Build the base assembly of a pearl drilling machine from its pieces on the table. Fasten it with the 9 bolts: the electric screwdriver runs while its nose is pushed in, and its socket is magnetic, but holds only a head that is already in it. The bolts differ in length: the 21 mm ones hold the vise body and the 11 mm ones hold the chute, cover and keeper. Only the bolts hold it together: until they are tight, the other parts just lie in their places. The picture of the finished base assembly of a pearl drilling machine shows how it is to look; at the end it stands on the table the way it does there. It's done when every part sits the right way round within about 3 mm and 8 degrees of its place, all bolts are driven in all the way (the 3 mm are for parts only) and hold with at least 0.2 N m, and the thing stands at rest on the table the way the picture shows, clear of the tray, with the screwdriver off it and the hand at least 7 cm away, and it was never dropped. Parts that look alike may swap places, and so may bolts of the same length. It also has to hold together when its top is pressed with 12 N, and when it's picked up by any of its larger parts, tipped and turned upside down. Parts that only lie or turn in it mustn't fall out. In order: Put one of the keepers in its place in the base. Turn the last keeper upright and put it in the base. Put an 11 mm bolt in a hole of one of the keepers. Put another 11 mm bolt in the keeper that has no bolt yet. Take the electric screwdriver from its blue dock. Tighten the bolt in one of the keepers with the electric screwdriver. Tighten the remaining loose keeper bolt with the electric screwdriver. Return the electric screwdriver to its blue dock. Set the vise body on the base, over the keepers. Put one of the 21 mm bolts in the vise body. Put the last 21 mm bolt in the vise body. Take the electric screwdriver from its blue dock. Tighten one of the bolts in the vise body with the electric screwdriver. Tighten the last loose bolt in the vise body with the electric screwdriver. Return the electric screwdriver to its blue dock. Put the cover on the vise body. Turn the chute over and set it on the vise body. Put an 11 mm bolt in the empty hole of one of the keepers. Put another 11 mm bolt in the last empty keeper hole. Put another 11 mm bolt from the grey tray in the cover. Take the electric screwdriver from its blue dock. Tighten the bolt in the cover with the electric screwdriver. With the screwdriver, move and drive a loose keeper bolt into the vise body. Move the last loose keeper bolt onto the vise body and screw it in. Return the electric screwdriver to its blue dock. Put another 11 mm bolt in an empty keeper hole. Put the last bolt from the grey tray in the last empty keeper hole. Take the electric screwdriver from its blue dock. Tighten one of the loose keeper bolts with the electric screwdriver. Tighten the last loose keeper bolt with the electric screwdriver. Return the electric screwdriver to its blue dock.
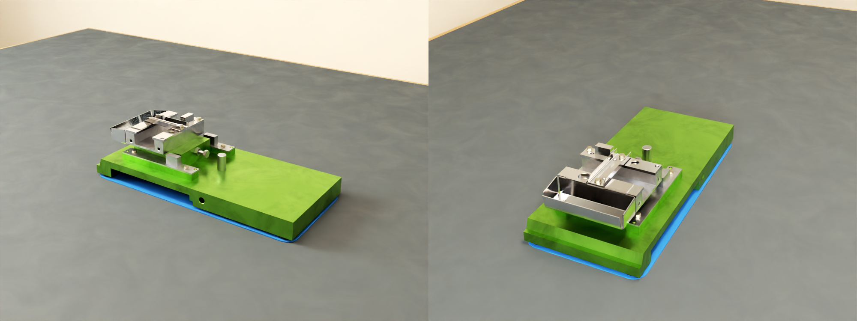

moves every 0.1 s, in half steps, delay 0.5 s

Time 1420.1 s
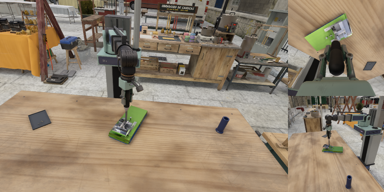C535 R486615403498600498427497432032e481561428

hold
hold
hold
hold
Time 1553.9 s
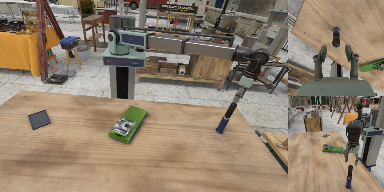C535 R637603410502600500427501432056e617550426

hold
hold
hold
hold
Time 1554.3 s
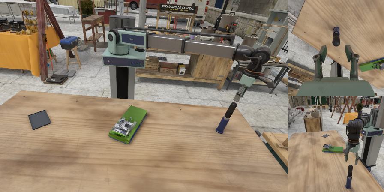C535 R637602410502600500427501432056e617548426

hold
hold
hold
hold
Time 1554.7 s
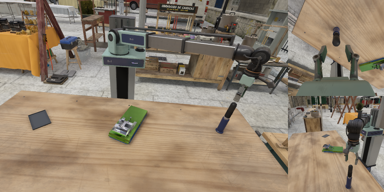C535 R637602410502600500427501432056e617548426

hold
hold
hold
hold
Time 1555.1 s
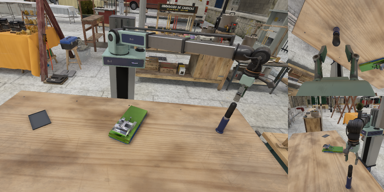C535 R637602410502600500427501432056e617548426

done
